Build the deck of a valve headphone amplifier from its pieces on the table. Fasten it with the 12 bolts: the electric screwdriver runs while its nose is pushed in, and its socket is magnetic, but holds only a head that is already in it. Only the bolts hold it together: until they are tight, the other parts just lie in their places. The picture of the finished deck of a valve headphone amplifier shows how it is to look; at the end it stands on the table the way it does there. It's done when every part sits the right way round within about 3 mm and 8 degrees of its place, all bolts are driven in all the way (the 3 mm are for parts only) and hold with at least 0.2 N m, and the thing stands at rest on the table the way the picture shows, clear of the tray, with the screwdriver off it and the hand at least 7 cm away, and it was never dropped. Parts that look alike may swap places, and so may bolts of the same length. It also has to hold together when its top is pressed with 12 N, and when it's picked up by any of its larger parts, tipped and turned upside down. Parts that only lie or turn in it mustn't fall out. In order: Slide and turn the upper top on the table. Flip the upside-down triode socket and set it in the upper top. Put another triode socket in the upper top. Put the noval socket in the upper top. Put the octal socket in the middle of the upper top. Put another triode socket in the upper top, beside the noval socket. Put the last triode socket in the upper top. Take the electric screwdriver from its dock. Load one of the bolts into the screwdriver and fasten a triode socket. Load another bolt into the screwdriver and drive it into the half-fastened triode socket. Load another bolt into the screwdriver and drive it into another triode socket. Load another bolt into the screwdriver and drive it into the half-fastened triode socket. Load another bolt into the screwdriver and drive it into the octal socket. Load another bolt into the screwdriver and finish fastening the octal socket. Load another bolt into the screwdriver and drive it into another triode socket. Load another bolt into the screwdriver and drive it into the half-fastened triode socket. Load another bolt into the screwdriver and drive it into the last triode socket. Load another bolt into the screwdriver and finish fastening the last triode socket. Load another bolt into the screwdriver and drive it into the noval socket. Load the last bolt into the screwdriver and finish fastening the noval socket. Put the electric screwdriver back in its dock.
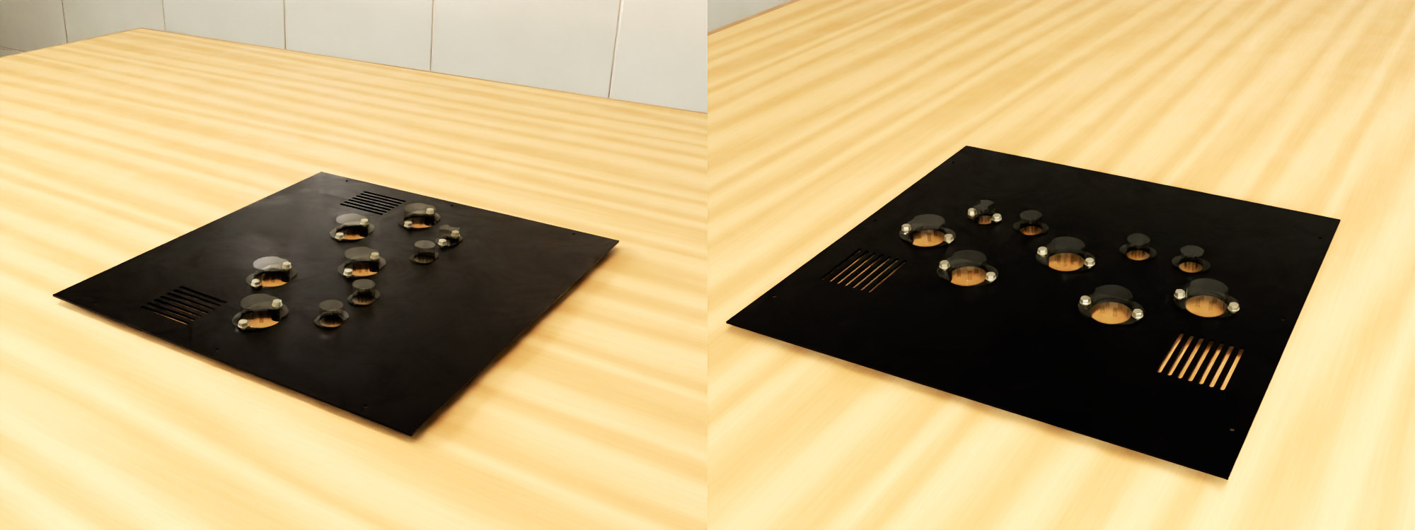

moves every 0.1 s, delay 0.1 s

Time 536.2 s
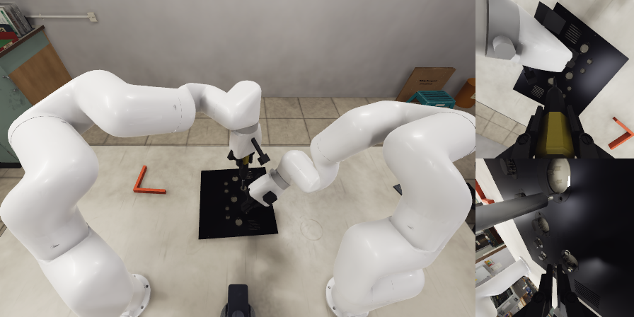C549 R505694355430567474571568485006e572570312 L503655378500600500420499441033e432567303

R499507500
hold
hold
R499504499500500500500
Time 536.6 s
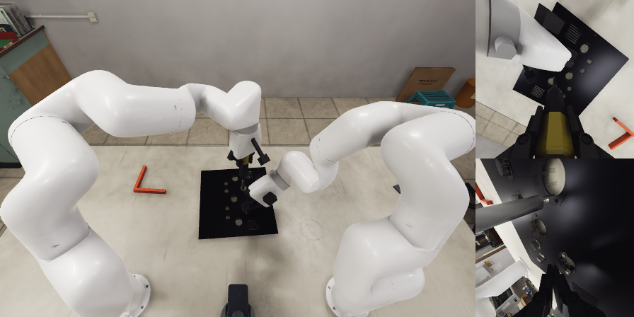C549 R505696355430567474571569485005e572570314 L503655378500600500420499441033e432567303

hold
hold
hold
hold
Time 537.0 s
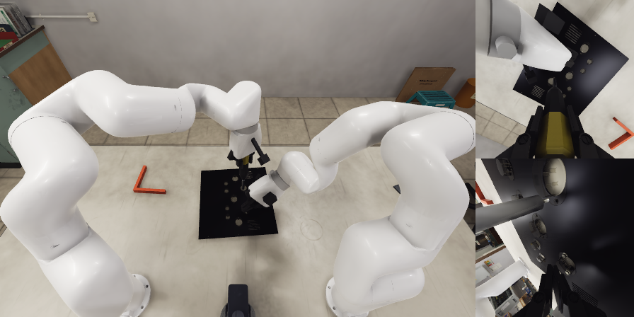C549 R505696355430567475571569485006e572570314 L504655378500600500420499441033e432567303

hold
hold
hold
hold
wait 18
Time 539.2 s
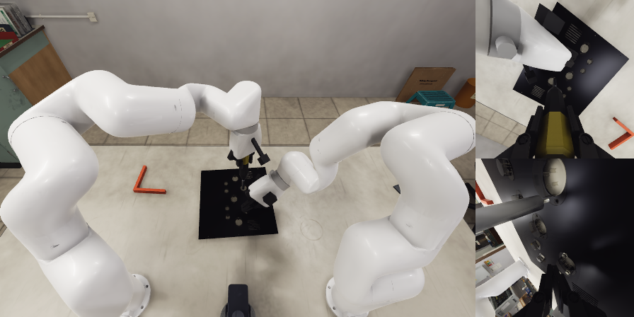C549 R505696355430567475571569485006e572570314 L504655378500600500420499441033e432567303

hold
hold
hold
hold
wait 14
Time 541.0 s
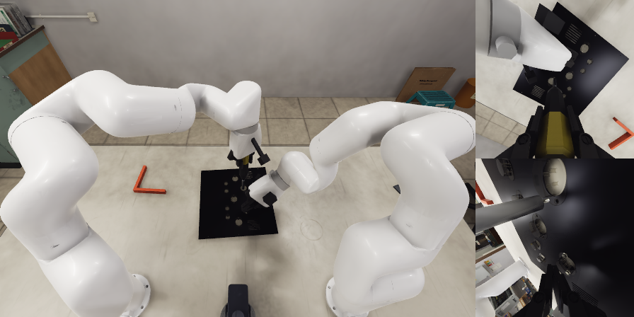C549 R505696355430567475571569485006e572570314 L504655378500600500420499441033e432567303

hold
hold
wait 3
L501500499
L503501498
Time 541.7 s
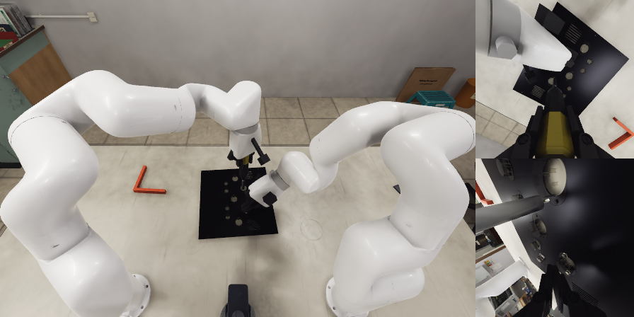C549 R505696355430567475571569485006e572570314 L504655378500600500420499441033e432567303

L503502498
L502501499
hold
L500499500
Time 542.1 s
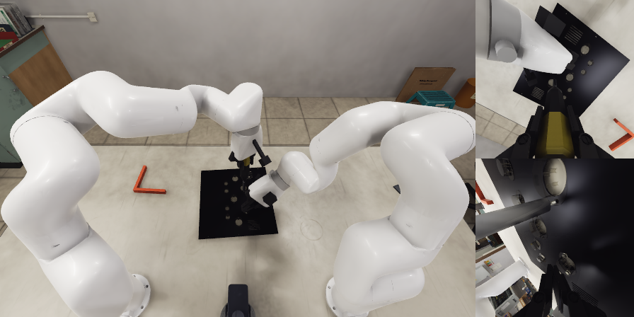C549 R505696355430567475571569485006e572570314 L504656378500600500419499441033e433568303

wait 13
L500500500
L500501500
L500501500
hold
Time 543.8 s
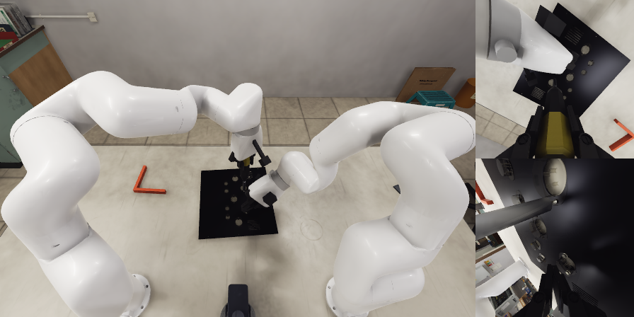C549 R505696355430567475571569485006e572570314 L504657378500600500420500441033e433568303

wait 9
L500499500
L500501500
L500503500
hold
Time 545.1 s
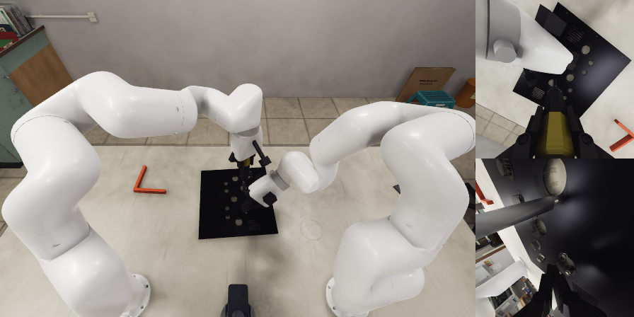C549 R505696355430567475571569485006e572570314 L504657378500600500420500441033e433568303

hold
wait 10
L500502500
L500503500
L500505500
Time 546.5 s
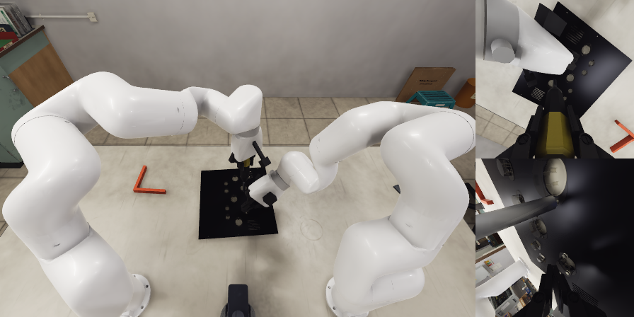C549 R505696355430567475571569486006e572570314 L504658378500600500420500441033e433568304

hold
L500505500
L500505500
L500506500
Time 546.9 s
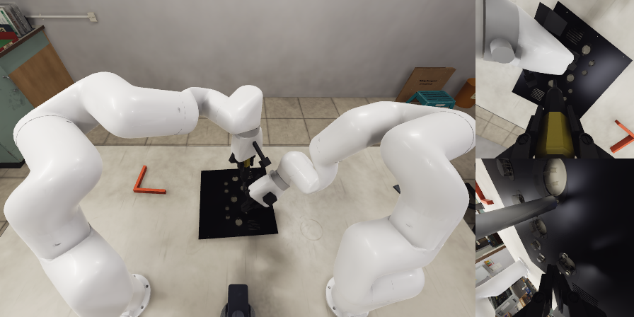C549 R505696355430567475571569485006e572570314 L505658378499600499420499441033e433568304

hold
L499506499
hold
L499506499
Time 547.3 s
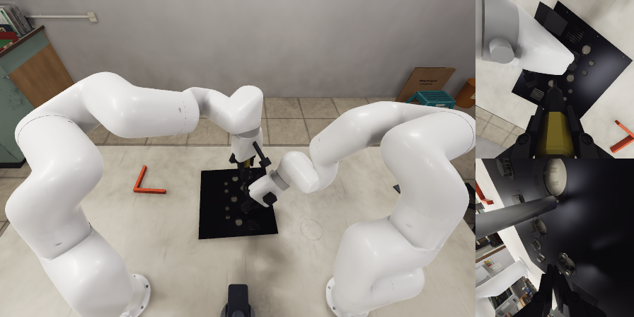C549 R505696355430567475571569486006e572570314 L505659378499600499420499441033e434568304

L500506500
hold
hold
L499506499
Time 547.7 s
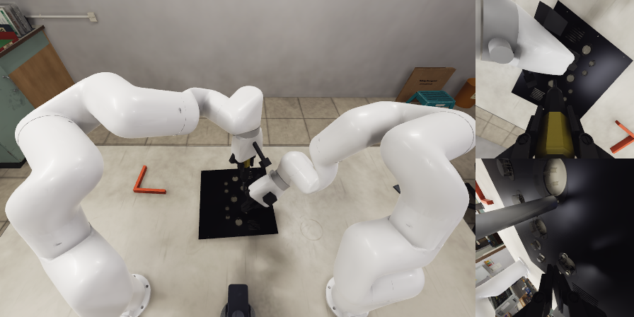C549 R505696355430567475571569485006e572570314 L505659378499600499420499441033e434568304

hold
L499507499
hold
hold
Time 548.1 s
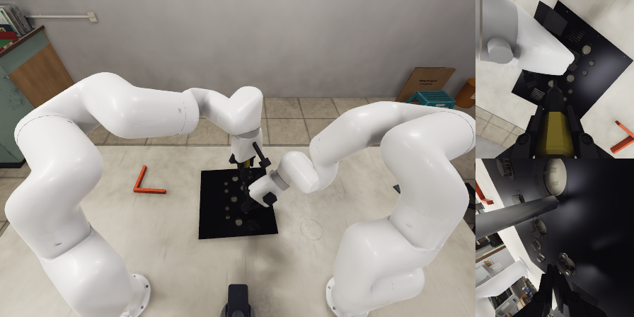C549 R505696355430567475571569485006e572570314 L505659378499600499420499441033e434568304

hold
hold
L500507500
hold
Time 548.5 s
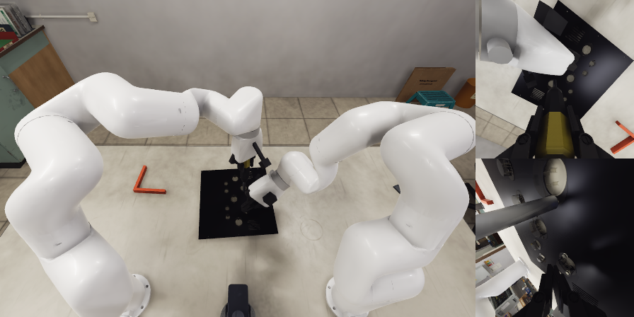C549 R505696355430567475571569485006e572570314 L505659378499600499420499441033e434568304

hold
L499507499
hold
L499506499
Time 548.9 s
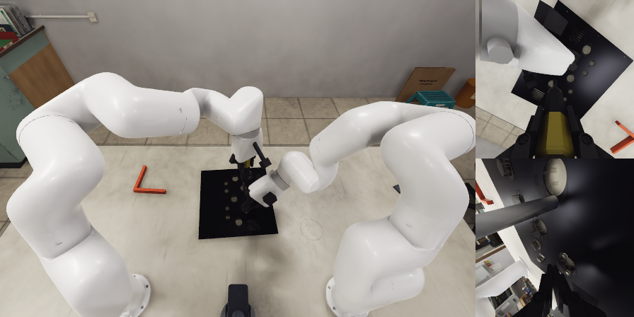C549 R505696355430567475571569485006e572570314 L505659378499600499420499441033e434568305

hold
hold
hold
L500507500
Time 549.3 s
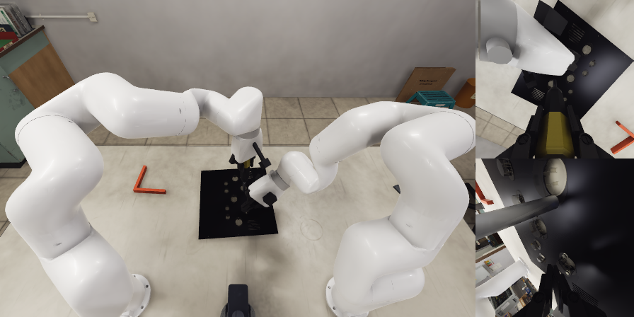C549 R505696355430567475571569485006e572570314 L505659378499600499420499441033e434568304

hold
hold
L499506499
hold
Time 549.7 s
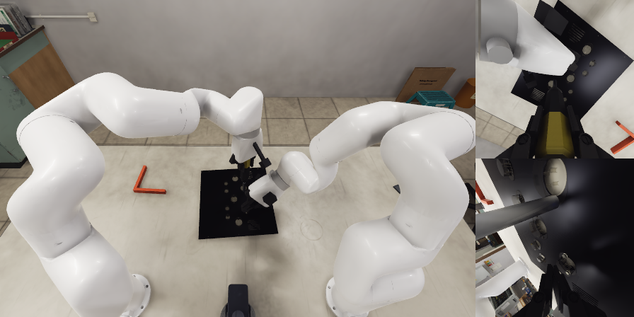C549 R505696355430567475571569486006e572570314 L505660378499600499420499441033e434568305

L499506499
hold
hold
hold
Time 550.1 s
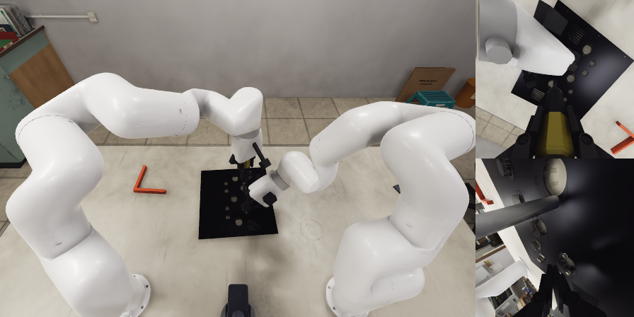C549 R505696355430567475571569486006e572570314 L505660378499600499420499441033e434568304

L500507499
hold
hold
hold
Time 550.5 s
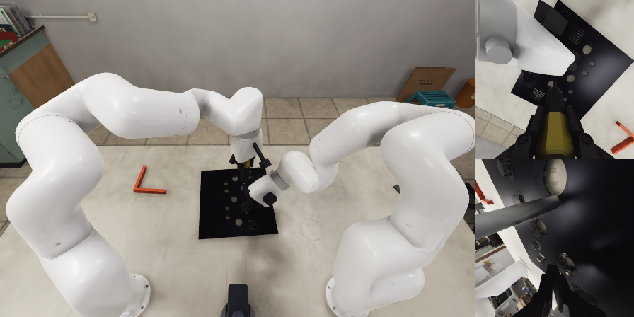C549 R505696355430567475571569486006e572570314 L505660378499600499420499440033e434568304

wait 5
L499505500
L499501499
L499498499
L500496499
L500496500
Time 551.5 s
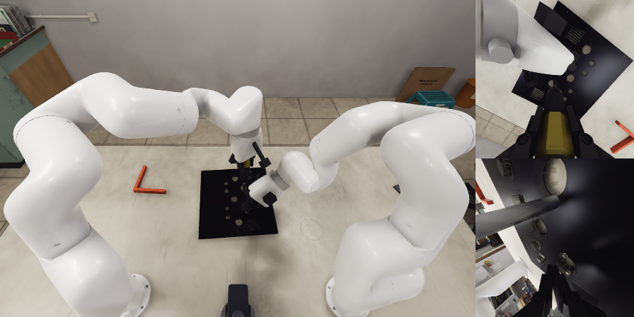C549 R505696355430567475571569486006e572570314 L504659378500600500420500441033e433568304

L500496500
hold
hold
hold
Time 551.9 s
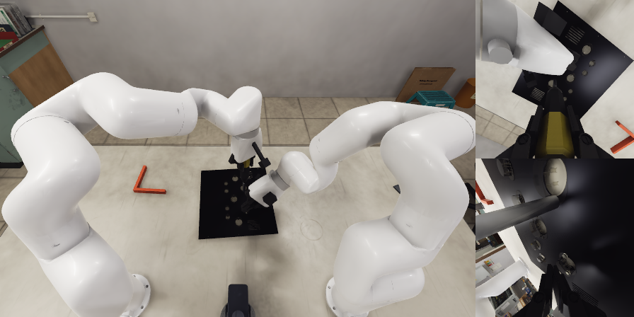C549 R505696355430567475571569486006e572570314 L504658377500600500420500441033e433568303

hold
hold
hold
hold
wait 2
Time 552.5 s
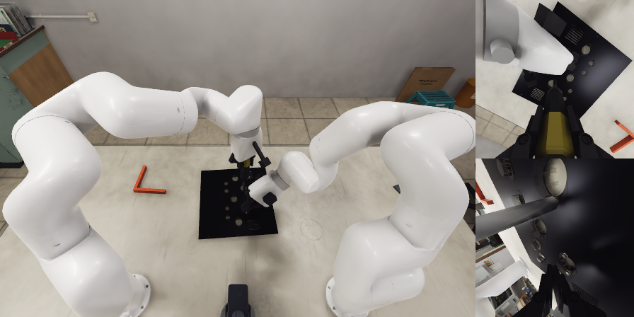C549 R505696355430567475571569486006e572570314 L504658377500600500420499441033e433568304

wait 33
R500500498 L500495500
R501494498 L500489499
R504488498500499500500 L502485499
R509484502502498500500 L504485500
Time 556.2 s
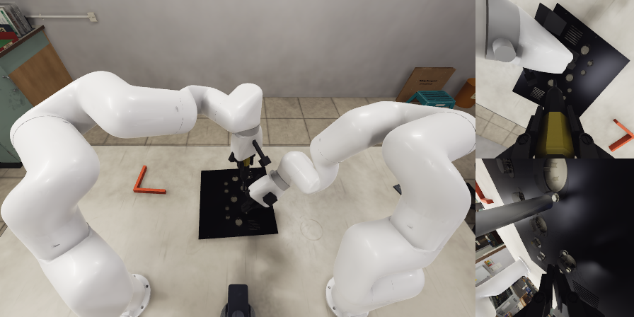C549 R505694354430567474571569485006e572570313 L504656377500600500420500441033e433568303

R522485503504495500500 L507487498500499500500
R535486503507492499500 L511485496
R546489505509489499500 L514484493500498500500
R550491506509488499500 L514486493500498500500
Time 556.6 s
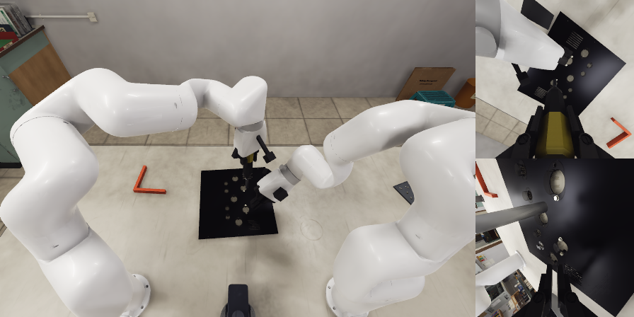C549 R516688355433569474572569496007e575567305 L508650376500600500420500440033e433567303

R554495506509488499500 L512488493500498500500
R553496506509488498500 L511487493500498500500
R554498506508489498500 L511486493500498500500
R554496506508489497500 L510488494500497500500
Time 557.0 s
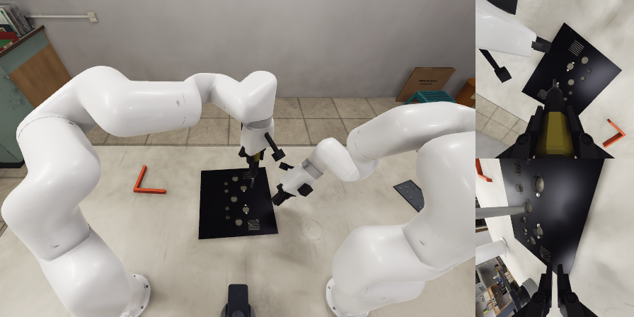C549 R537686358439574473573566517007e579565300 L513645373500600500422500437033e434568302

R554497506508489497500 L508490494500497500500
R557499507508489497500 L507489495
R560502507508490497500 L509487495500498500500
R557503505507490497500 L509488494500497500500
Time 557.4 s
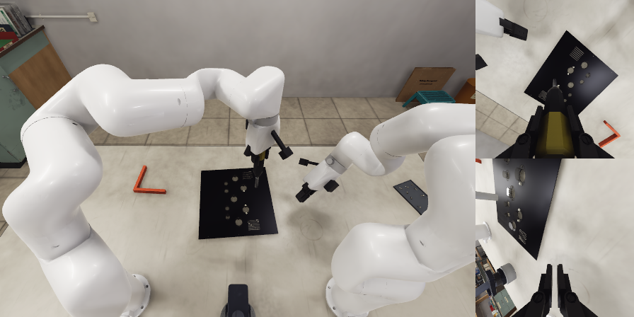C549 R559685360445579474571561535007e582564298 L516641371500600500424500435033e435568302

R556503506507491497500 L510489494500497500500
R554503506507491496500 L511488494500498500500
R552503507507490496500 L512486494500498500500
R551503507507490496500 L513486493500498500500
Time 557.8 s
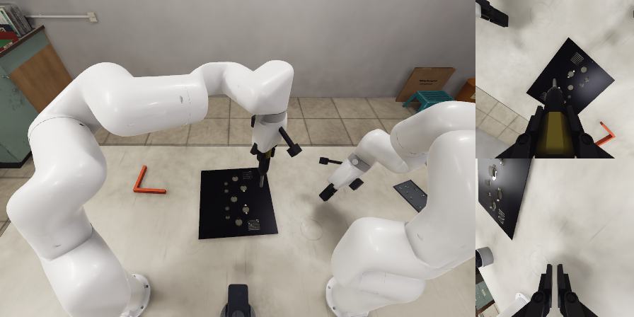C549 R582686363452584476568553550007e585565300 L520636368500600500427500432033e436568303

R554504507507491496500 L513484493500498500500
R556502507507490496500 L513484494
R556501506507490496500 L509489496500499500500
R555499505508490496500 L505494498
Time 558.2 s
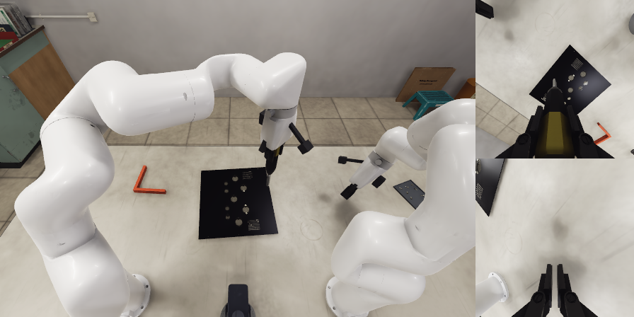C549 R604688365459589478562545564007e589566304 L525631366500600500429500430033e439569303

R552499504508490496500 L502497499
R554500504508490496500
R556500505508490496500
R555499505508490496500
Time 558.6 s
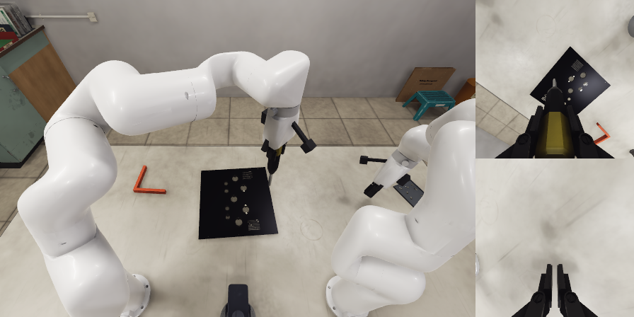C549 R626687367466593483554534577007e593568307 L526630365500600500429500430033e439570304

R554497505508489496500
R553496504508489496500
R554495504508490495500
R556495504508491495500
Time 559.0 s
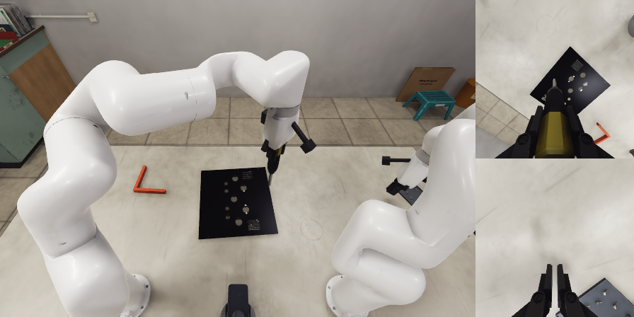C549 R648686369473596489543522588007e599571311 L526630365500600500429500430033e439570304

R555497505508490495500
R556500505508490495500
R555502505507491495500
R554502504507491495500
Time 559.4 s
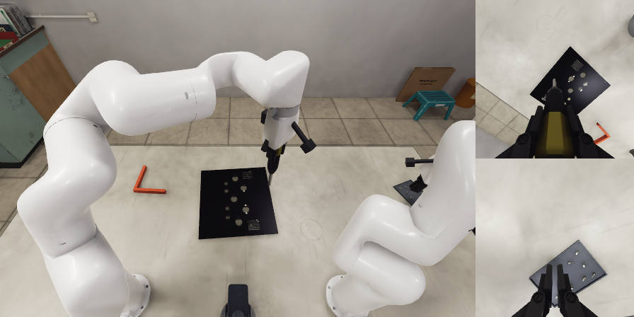C549 R671685371481598497531509595007e606575314 L526630365500600500429500430033e439570304

R542505504506493495500 L500498500
R530509503505495496500
R513510502
R506505500501499499500
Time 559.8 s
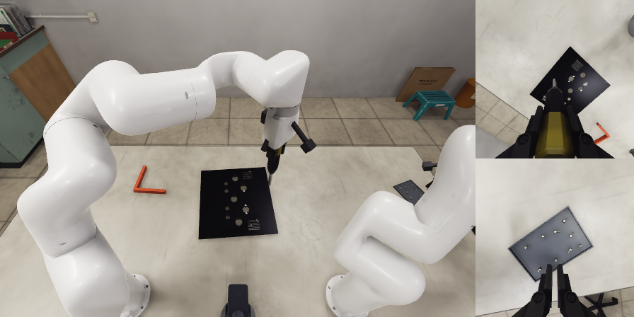C549 R686688373486599502523501597007e614581317 L526630365500600500429500430033e439570304

hold
hold
hold
hold
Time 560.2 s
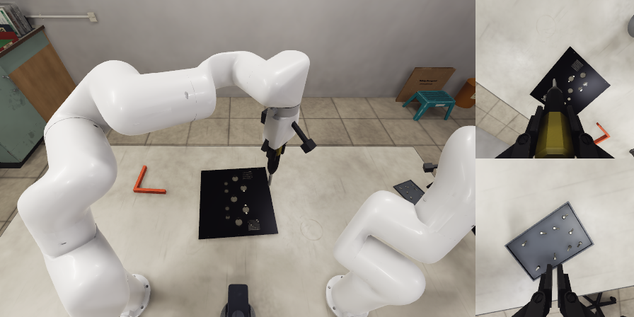C549 R687689373486599503522500597007e615582318 L526630365500600500429500430033e439570304

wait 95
R498503501
R493508501
R489514502
R488516503500499500500
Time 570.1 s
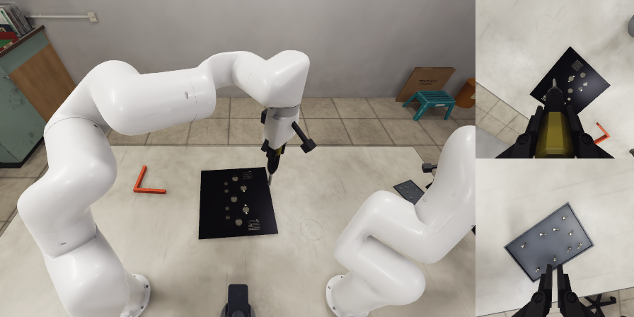C549 R686690373486599503522500597007e615581318 L526630365500600500429500430033e439570304

R491516503
R494514502
R498511501
R500507501
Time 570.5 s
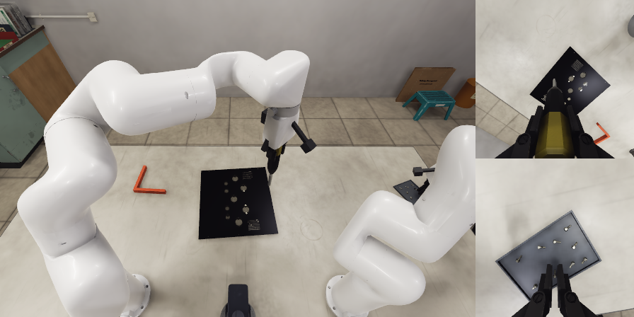C549 R682696374486599502522501598007e615582319 L526630365500600500429500430033e439570304

R500505500
R500503499
hold
hold
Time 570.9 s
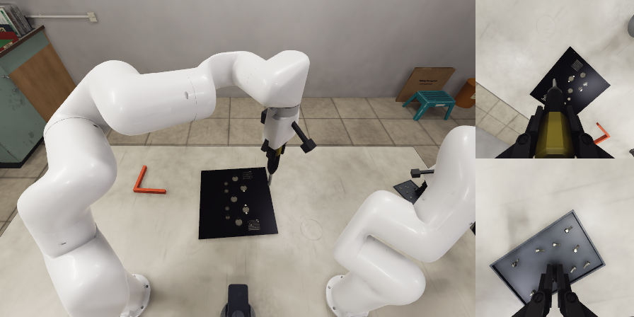C549 R682699374486599503522500598007e616583320 L526630365500600500429500430033e439570304

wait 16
R500501500
R500503500
R500503500
hold
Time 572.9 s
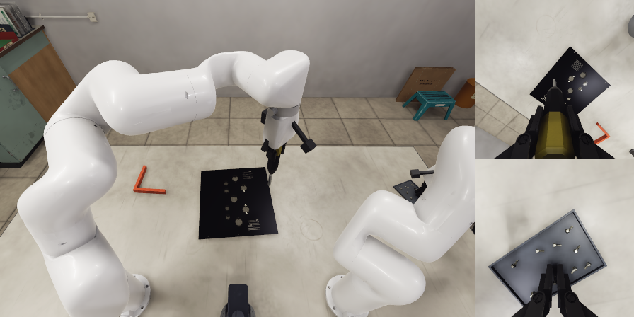C549 R682699374486599503522500598007e616583320 L526630365500600500429500430033e439570304

R501500501
hold
R500500500
hold
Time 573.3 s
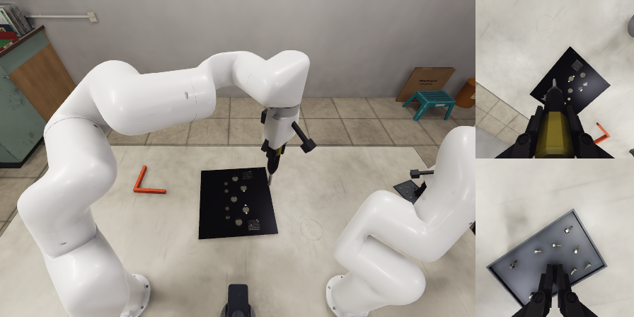C549 R682700374486599503522500598007e616584320 L526630365500600500429500430033e439570304

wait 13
R500500500500500500493
hold
hold
hold
hold
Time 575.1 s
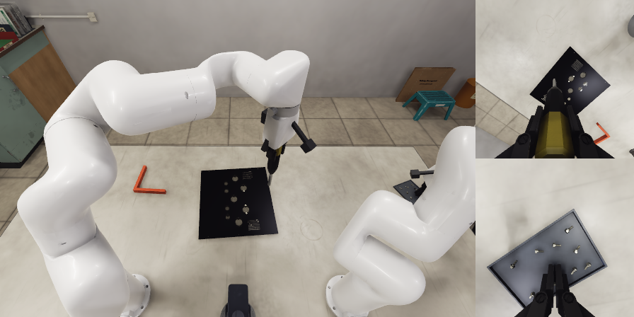C549 R682700374486599503522500598002e616584320 L526630365500600500429500430033e439570304

hold
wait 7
R500499500
R499491500 L500495499
R499481500500501500500 L499493499
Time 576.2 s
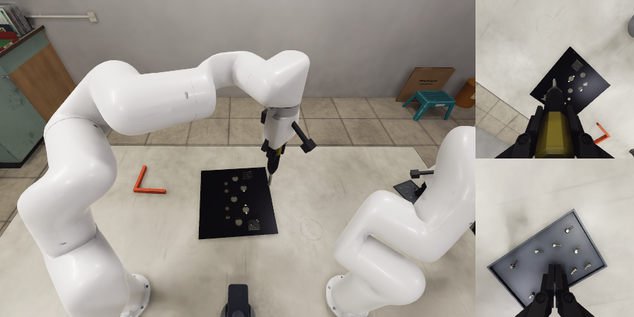C549 R682700374486599503522500598002e616584320 L526630365500600500429500430033e439570304

R500471500499504501500 L500493499
R497469498497508504500
R487467499494515507500
R475466501492521509500
